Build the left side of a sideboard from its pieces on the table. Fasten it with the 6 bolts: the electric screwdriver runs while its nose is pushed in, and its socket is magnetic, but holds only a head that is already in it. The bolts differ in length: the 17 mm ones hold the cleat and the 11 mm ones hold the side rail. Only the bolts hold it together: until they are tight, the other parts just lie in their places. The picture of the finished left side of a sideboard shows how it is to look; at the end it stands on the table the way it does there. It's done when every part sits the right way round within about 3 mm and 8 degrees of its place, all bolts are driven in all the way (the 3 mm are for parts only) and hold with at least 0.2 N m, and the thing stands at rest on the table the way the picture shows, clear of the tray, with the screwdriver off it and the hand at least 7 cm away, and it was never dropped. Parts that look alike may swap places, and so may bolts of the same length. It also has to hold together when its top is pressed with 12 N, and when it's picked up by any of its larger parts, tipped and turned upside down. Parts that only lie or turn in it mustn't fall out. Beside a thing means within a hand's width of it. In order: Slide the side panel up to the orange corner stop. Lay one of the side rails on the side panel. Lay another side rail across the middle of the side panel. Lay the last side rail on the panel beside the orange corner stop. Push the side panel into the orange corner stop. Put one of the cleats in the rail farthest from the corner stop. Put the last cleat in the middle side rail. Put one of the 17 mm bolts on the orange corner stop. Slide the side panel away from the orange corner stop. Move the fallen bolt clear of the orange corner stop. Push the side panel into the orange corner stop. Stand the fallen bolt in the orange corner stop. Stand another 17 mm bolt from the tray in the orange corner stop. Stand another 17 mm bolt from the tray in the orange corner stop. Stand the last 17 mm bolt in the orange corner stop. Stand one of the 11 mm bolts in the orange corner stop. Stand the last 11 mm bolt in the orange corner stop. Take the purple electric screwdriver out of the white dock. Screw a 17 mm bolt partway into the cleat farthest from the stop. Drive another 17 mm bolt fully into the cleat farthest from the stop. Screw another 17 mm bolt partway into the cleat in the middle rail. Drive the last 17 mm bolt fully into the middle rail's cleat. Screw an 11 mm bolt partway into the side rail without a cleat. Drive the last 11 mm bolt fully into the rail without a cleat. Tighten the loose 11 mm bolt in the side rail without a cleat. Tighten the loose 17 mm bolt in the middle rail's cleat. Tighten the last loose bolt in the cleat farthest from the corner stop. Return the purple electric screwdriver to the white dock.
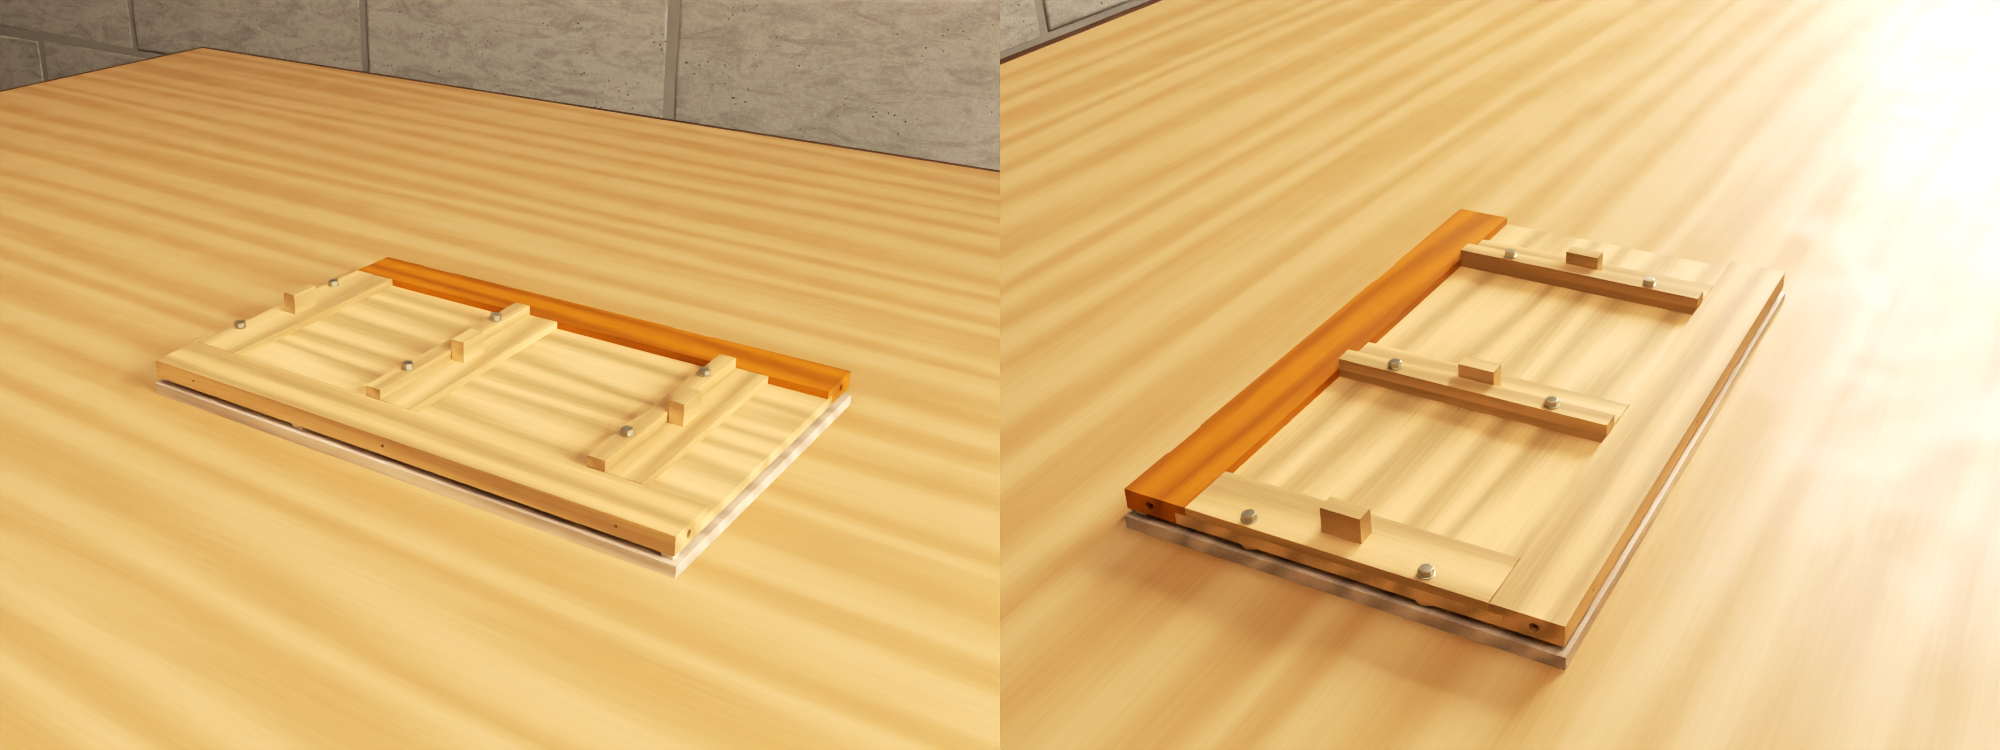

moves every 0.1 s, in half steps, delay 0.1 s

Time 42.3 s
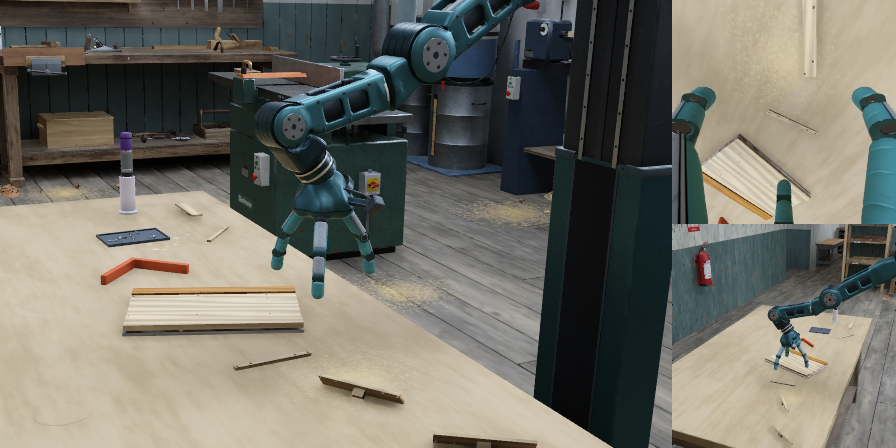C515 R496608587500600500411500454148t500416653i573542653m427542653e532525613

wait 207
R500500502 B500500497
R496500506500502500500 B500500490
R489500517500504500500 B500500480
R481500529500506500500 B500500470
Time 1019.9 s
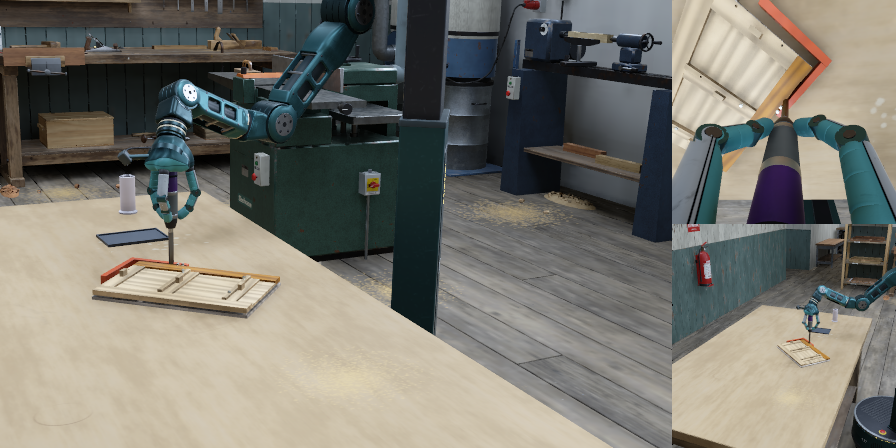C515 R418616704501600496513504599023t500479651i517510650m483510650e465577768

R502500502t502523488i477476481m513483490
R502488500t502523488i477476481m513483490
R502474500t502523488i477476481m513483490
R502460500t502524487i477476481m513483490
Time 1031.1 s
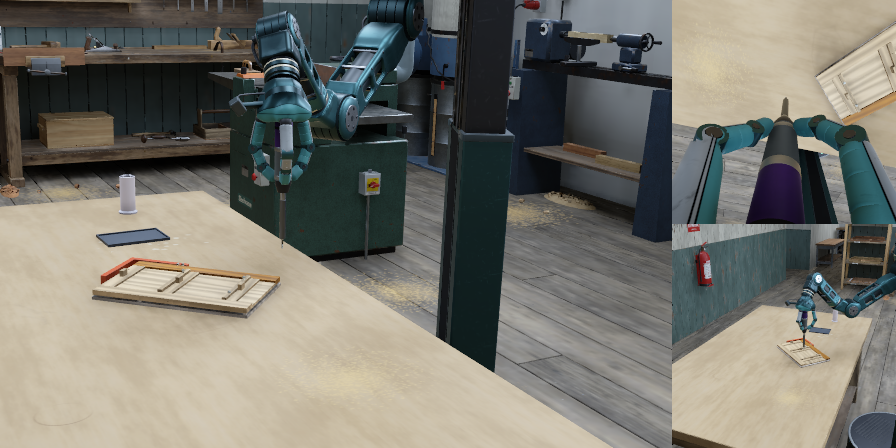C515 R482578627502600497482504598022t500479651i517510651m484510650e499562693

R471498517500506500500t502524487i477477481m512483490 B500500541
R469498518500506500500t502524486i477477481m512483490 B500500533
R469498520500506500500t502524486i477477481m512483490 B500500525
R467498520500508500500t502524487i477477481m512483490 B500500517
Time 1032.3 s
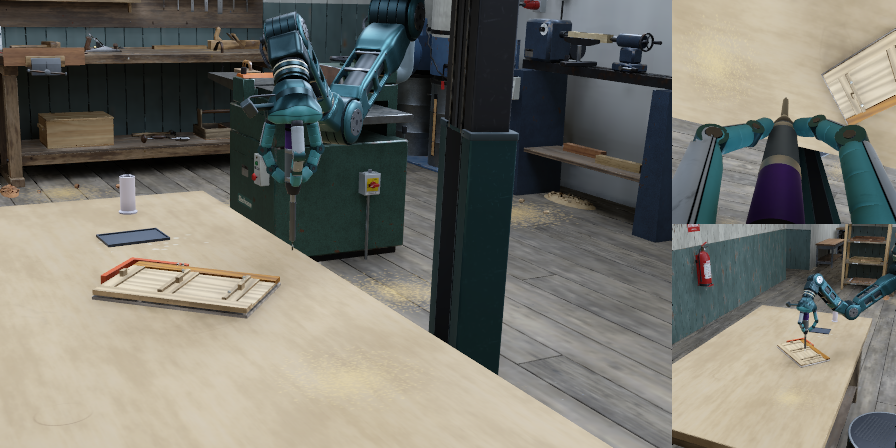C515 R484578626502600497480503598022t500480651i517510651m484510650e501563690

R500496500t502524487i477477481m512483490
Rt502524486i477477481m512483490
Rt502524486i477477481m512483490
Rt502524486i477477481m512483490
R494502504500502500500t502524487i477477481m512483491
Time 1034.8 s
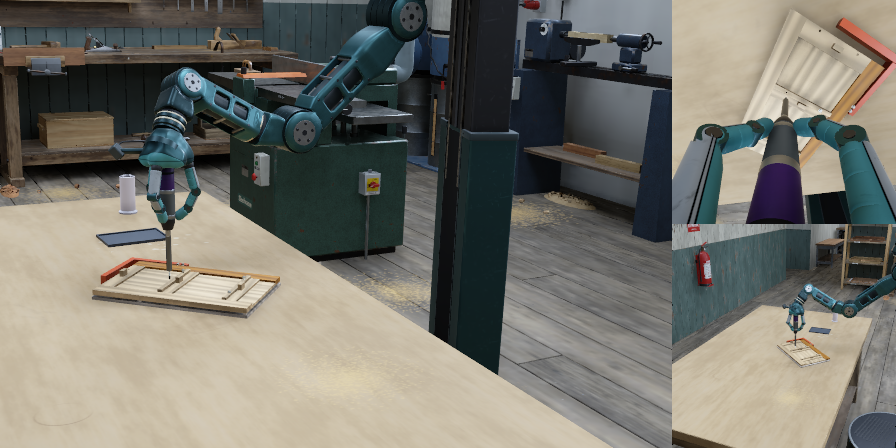C515 R423607667501600496530504595022t500480651i517510651m484509650e480573720

Rt502524487i477477481m512483491
Rt502524487i477477481m512483491
Rt502524486i477477481m512483490
Rt502524486i477477481m512483490
Rt502524486i477477481m512483490
Rt502524487i477477481m512483491
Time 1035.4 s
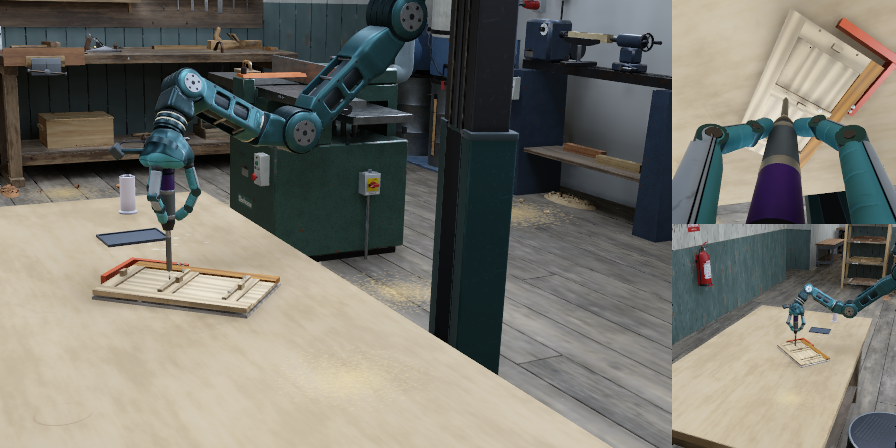C515 R424607667501600496530504595022t500480651i517510651m484509650e480573720

Rt502524487i477477481m512483491
Rt502524487i477477481m512483491
Rt502524486i477477481m512483490
Rt502524486i477477481m512483490
Rt502524486i477477481m512483490
Rt502524487i477477481m512483491
Rt502524487i477477481m512483491
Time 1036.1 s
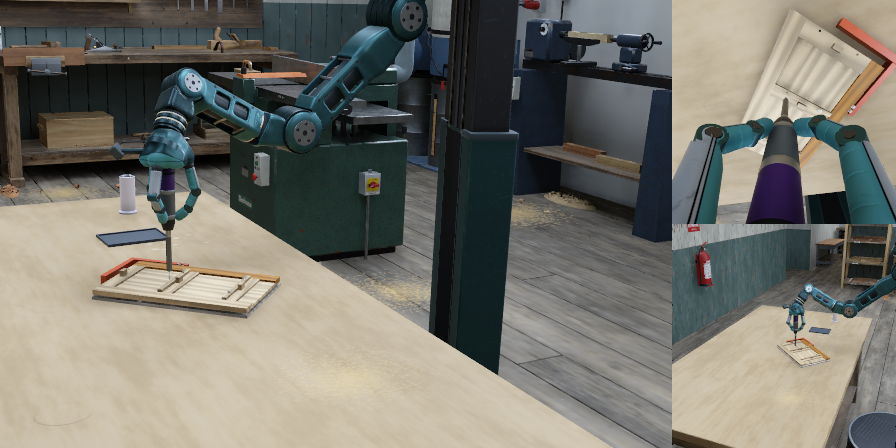C515 R424607667501600496530504595022t500480651i517510651m484509650e480573720

Rt502524487i477477481m512483491
Rt502524486i477477481m512483490
Rt502524486i477477481m512483490
Rt502524487i477477481m512483491
Rt502524487i477477481m512483491
Rt502524487i477477481m512483491
Rt502524486i477477481m512483490
Rt502524486i477477481m512483490
Rt502524487i477477481m512483491
Rt502524487i477477481m512483491
Rt502524487i477477481m512483491
Rt502524486i477477481m512483491
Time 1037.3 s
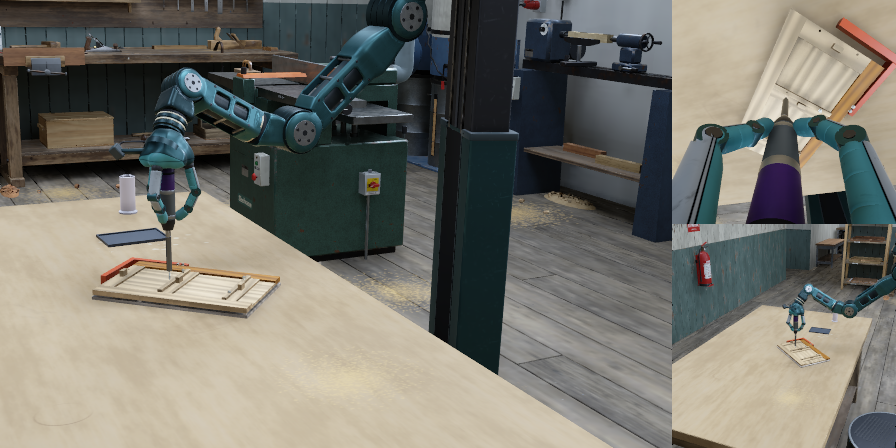C515 R424607667501600496530504595022t500480651i517510651m484510650e480573720

Rt502524486i477477481m512483491
Rt502524487i477477481m512483491
Rt502524487i477477481m512483491
Rt502524487i477477481m512483491
Rt502524486i477477481m512483491
Rt502524486i477477481m512483491
Rt502524487i477477481m512483491
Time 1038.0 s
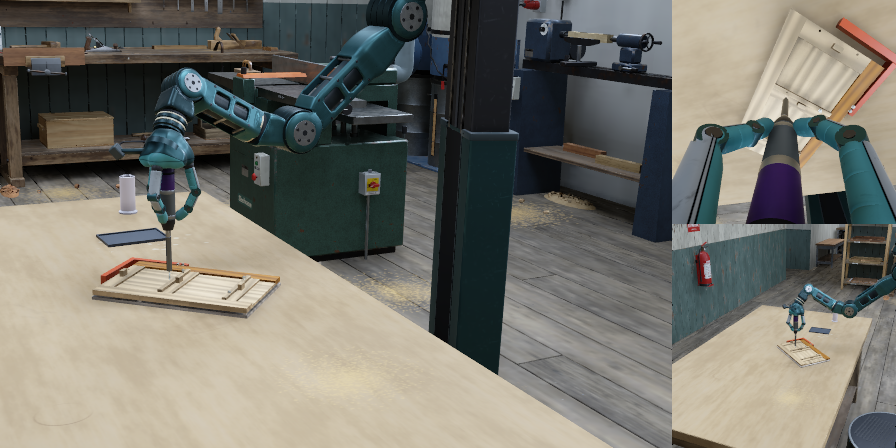C515 R424607667501600496530504595022t500480651i517510651m484510650e480573720

Rt502524487i477477481m512483491
Rt502524487i477477481m512483491
Rt502524486i477477481m512483491
R498502500t502524486i477477481m512483491
R494504498t502524486i477477481m512483491
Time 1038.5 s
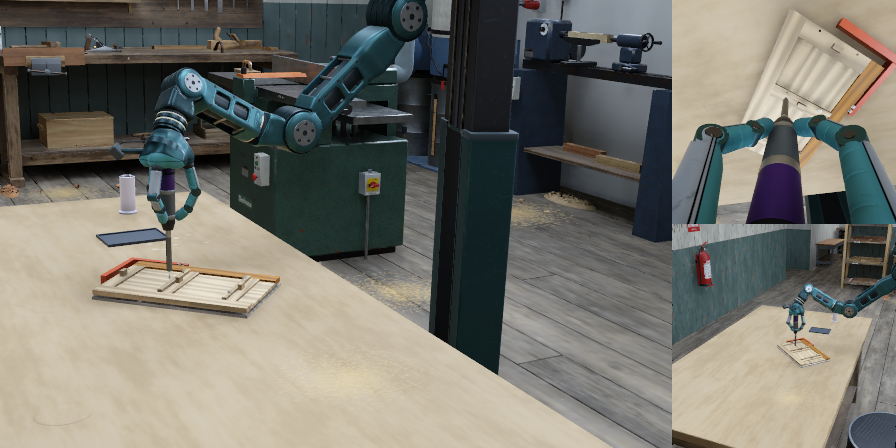C515 R424607667501600496530504595022t500480651i517510651m484510650e480573720

R492508498500500502500t502524487i477477481m512483491
R492508500t502524487i477477481m512483491
R496510500t502524487i477477481m512483491
R500508500t502524486i477477481m512483491
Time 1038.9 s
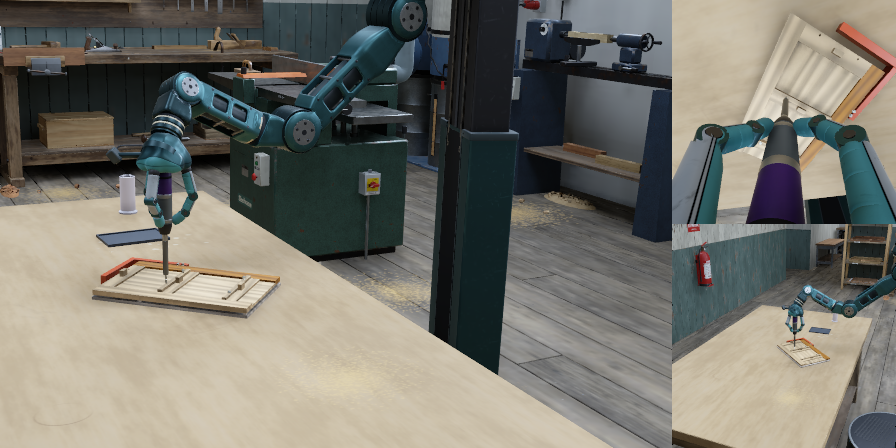C515 R422609667500600496530504595022t500480651i517510651m484510650e480573720

R502510500t502524486i477477481m512483491
R504512502t502524486i477477481m512483491
R504516502t502524487i477477481m512483491
R502516502t502523487i477477481m512483491
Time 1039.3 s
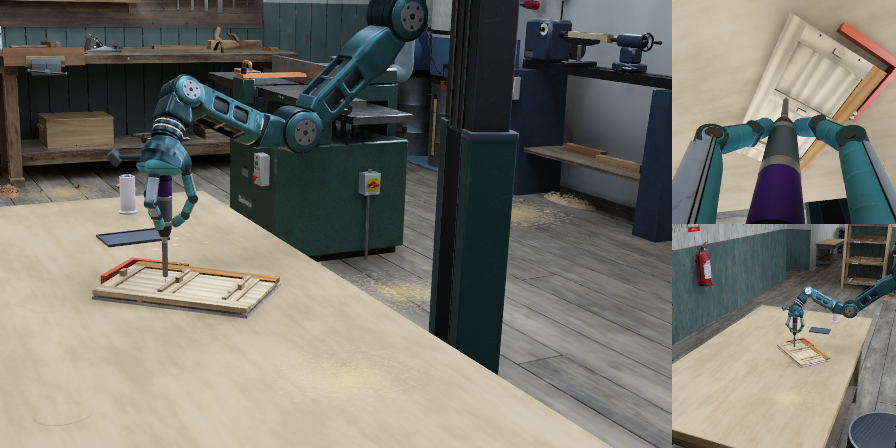C515 R422610667500600496530504595022t500480651i517510650m484509650e480573720

R502514502t502523488i477477481m512483491
Rt502523487i477477481m512483491
Rt502524487i477477481m512483491
Rt502524487i477477481m512483491
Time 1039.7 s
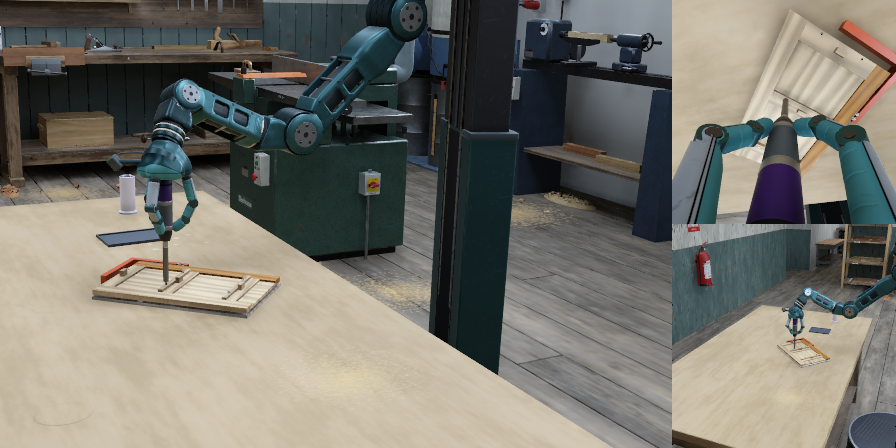C515 R422612667500600496530504595022t500479651i517510651m484509650e481574720

Rt502523487i477477481m512483491
Rt502523487i477477481m512483491
Rt502524487i477477481m512483491
R500500500t502524487i477477481m512483491
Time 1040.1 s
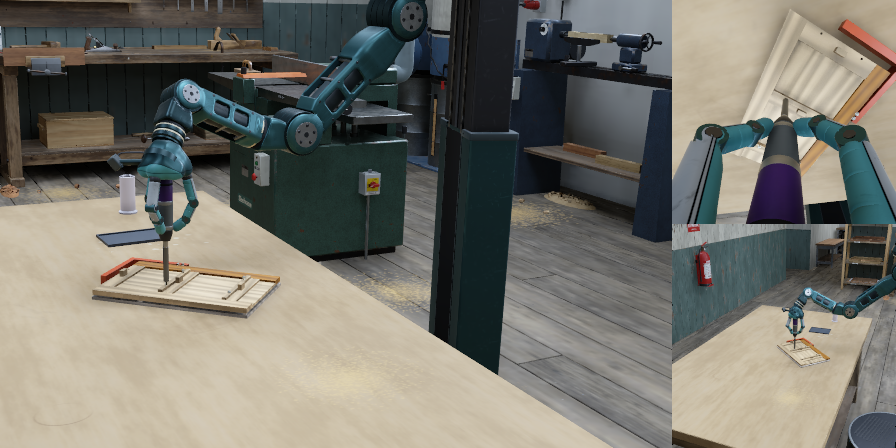C515 R422612667500600496530504595022t500479651i517510651m484509650e481574720

Rt502523487i477477481m512483491
Rt502523487i477477481m512483491
Rt502524487i477477481m512483491
Rt502524487i477477481m512483491
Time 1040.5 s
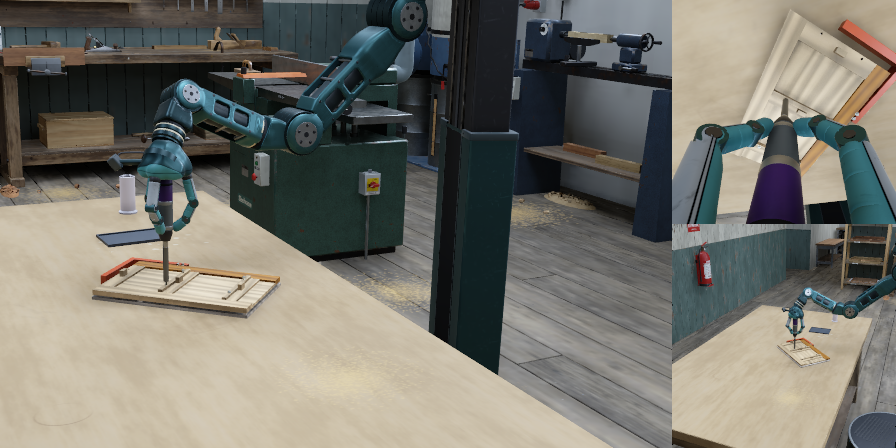C515 R422612667500600496530504595022t500479651i517510651m484509650e481574720

Rt502523487i477477481m512483491
Rt502523487i477477481m512483491
R500502500t502524487i477477481m512483491
R500508500t502524487i477477481m512483491
R500512500t502523487i477477481m512483491
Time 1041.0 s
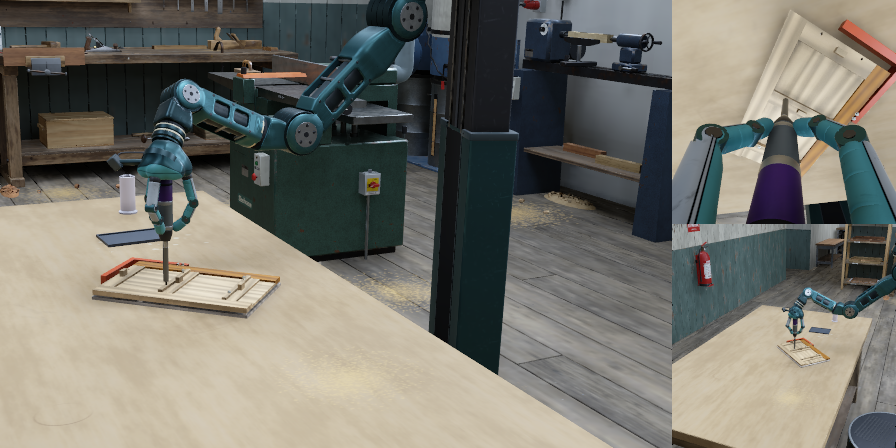C515 R422612667500600496530504595022t500480651i517510651m484509650e481574720

R502512500t502523487i477477481m512483491
Rt502524487i477477481m512483491
R500512500t502524487i477477481m512483491
Rt502524487i477477481m512483491
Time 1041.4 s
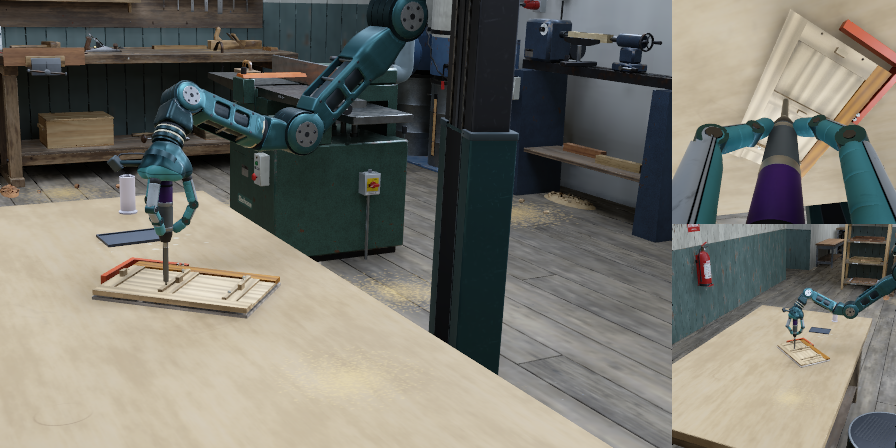C515 R422613667500600496530504595022t500480651i517510650m484509650e481574720

Rt502523487i477477481m512483491
Rt502523487i477477481m512483491
R500512500t502523487i477477481m512483491
Rt502524487i477477481m512483491
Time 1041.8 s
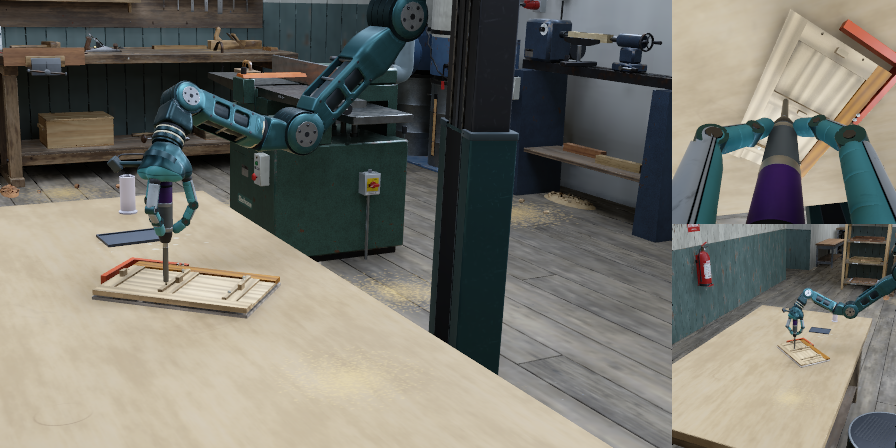C515 R422613667500600496530504595022t500480651i517510650m484510650e481574720

R502512500t502524487i477477481m512483491
Rt502523487i477477481m512483491
Rt502523487i477477481m512483491
R500512500t502523487i477477481m512483491
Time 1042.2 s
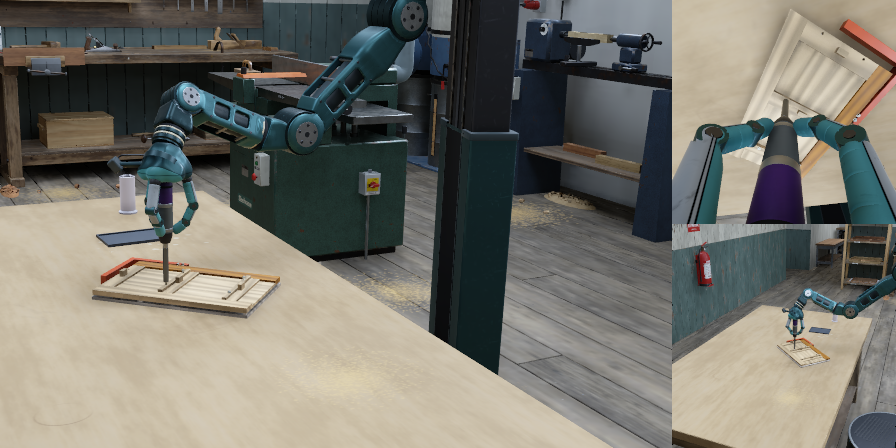C515 R422613667500600496530504595022t500480651i517510650m484509650e481574720

R500514500t502524487i477477481m512483491
Rt502524487i477477481m512483491
Rt502523487i477477481m512483491
Rt502523487i477477481m512483491
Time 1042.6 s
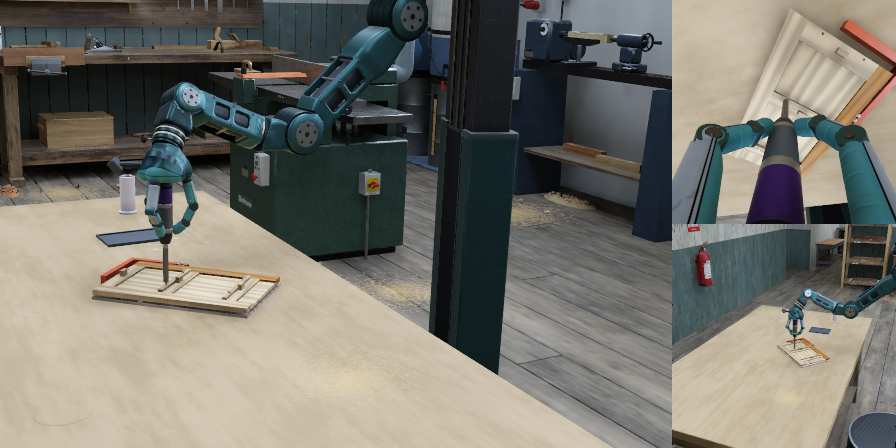C515 R422614667500600496530504595022t500480651i517510650m484510650e481574720

Rt502523487i477477481m512483491
Rt502524487i477477481m512483491
Rt502524487i477477481m512483491
Rt502523487i477477481m512483491
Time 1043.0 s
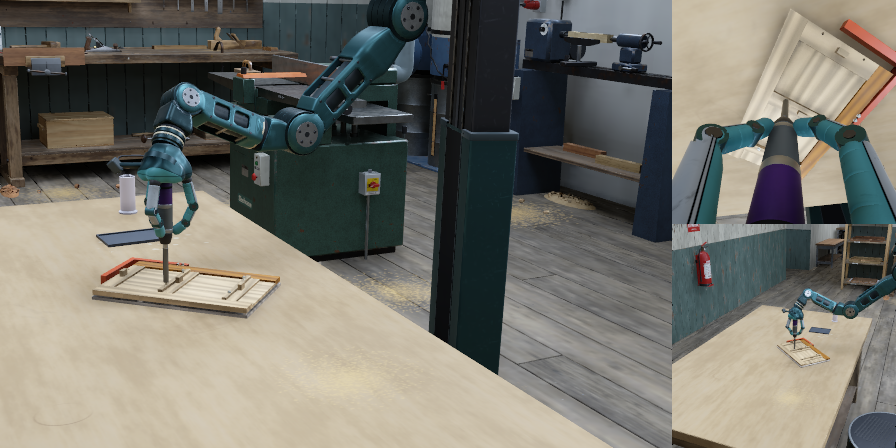C515 R422614667500600496530504595022t500480651i517510650m484510650e481574720

Rt502523487i477477481m512483491
Rt502523487i477477481m512483491
R502512500t502524487i477477481m512483491
Rt502524487i477477481m512483491
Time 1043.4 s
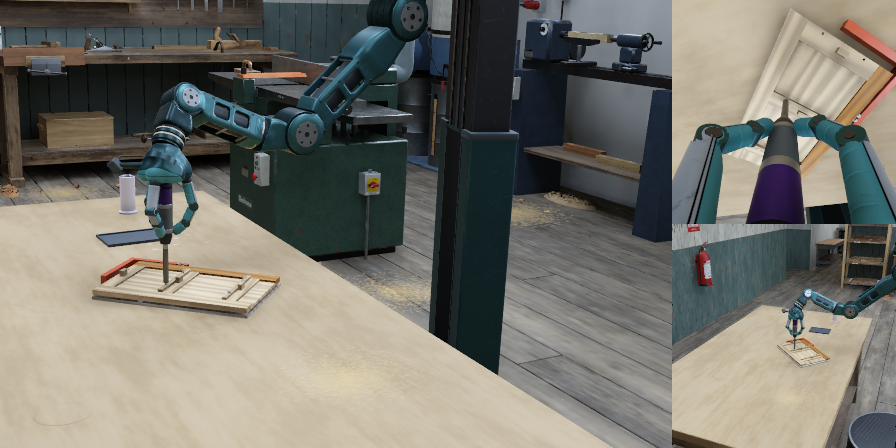C515 R422614667500600496530504595022t500480651i517510650m484510650e481574720

Rt502523487i477477481m512483491
R500512500t502523487i477477481m512483491
Rt502523487i477477481m512483491
Rt502524487i477477481m512483491
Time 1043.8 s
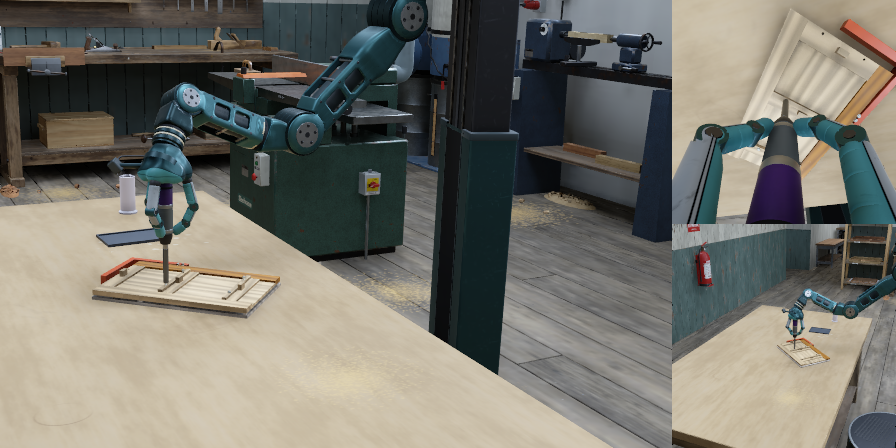C515 R422614667500600496530504595022t500480651i517510650m484510650e481574720

Rt502524487i477477481m512483491
R500512500t502523487i477477481m512483491
Rt502523487i477477481m512483491
Rt502523487i477477481m512483491
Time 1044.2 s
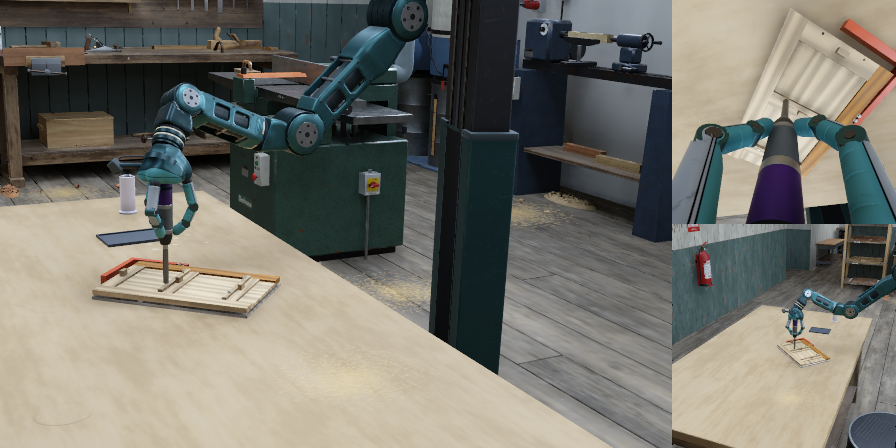C515 R422614667500600496530504595022t500480651i517510650m484510650e481574720

Rt502524487i477477481m512483491
R502512500t502524487i477477481m512483491
Rt502523487i477477481m512483491
Rt502523487i477477481m512483491
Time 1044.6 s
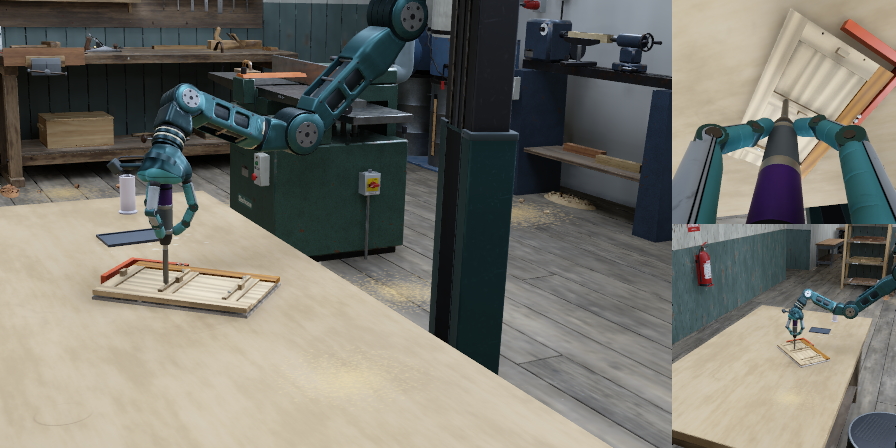C515 R422614667500600496530504595022t500480651i517510650m484510650e481574720

Rt502523487i477477481m512484491
Rt502524487i477477481m512484491
Rt502524487i477477481m512484491
R500512500t502523487i477477481m512484491
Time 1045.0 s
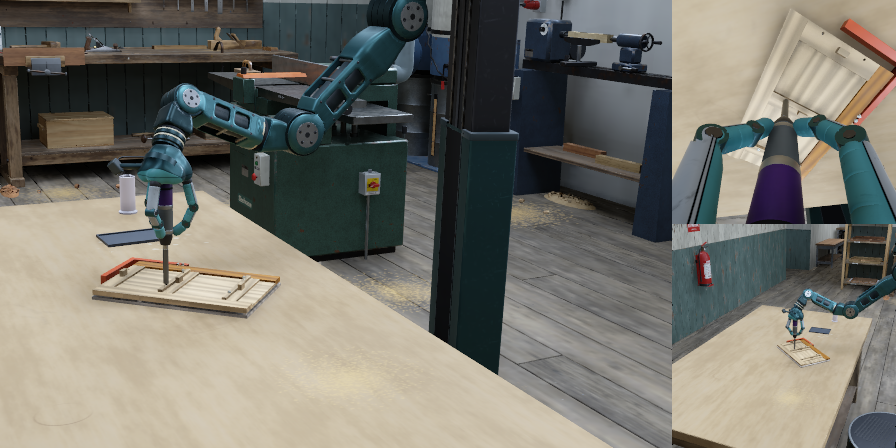C515 R422614667500600496530504595022t500480651i517510650m484510650e481574720

Rt502523487i477477481m512484491
Rt502523487i477477481m512484491
Rt502524487i477477481m512484491
Rt502524487i477477481m512484491
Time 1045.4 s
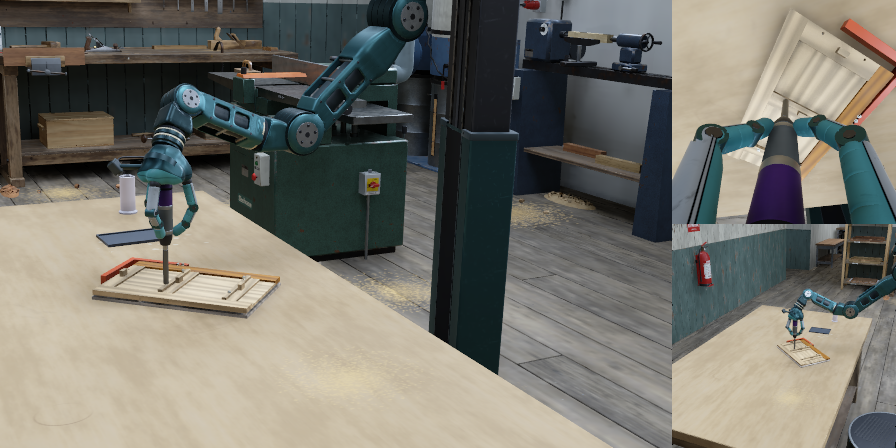C515 R422614667500600496530504595022t500480651i517510650m484510650e481574720

R502512500t502523487i477477481m512484491
Rt502523487i477477481m512484491
Rt502523487i477477481m512484491
Rt502524487i477477481m512484491
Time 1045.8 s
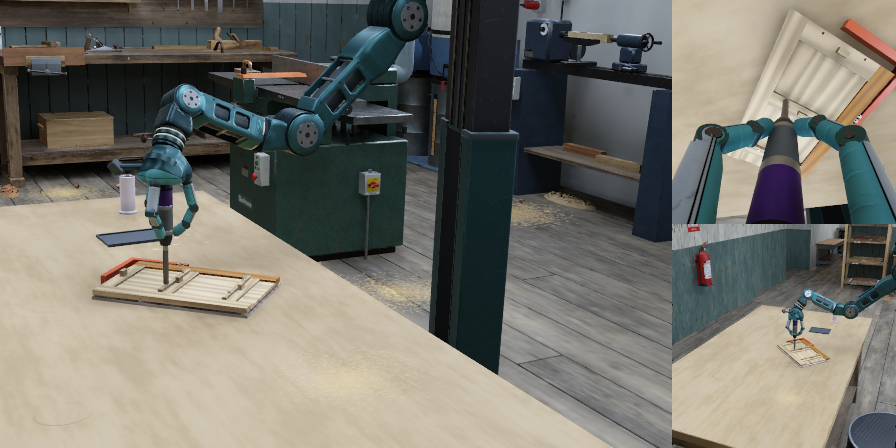C515 R422614667500600496530504595022t500480651i517510650m484510650e481575720

Rt502524487i477477481m512484491
R500512500t502523487i477477481m512484491
Rt502523487i477477481m512484491
Rt502524487i477477481m512484491
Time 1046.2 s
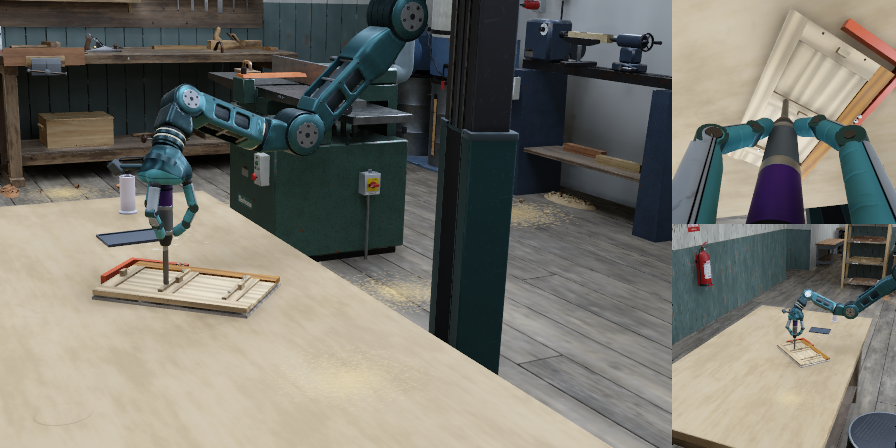C515 R422615667500600496530504595022t500480651i517510650m484510650e481575720

Rt502524487i477477481m512484491
Rt502523487i477477481m512484491
R502512500t502523487i477477481m512484491
Rt502524487i477477481m512484491
